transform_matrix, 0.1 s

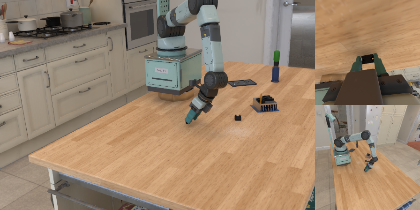R 261 -326 34, -53 5 -85, -9 -100 0, 37. Camera 955 -1665 642, -51 79 -34, 85 53 -4
matrix: 0.842 -0.093 -0.531 0.261 -0.080 -0.996 0.048 -0.326 -0.533 0.002 -0.846 0.034; gripper: 0.037

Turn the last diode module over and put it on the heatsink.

matrix: 0.917 -0.092 -0.387 0.266 -0.084 -0.996 0.038 -0.318 -0.389 -0.002 -0.921 0.039; gripper: 0.027
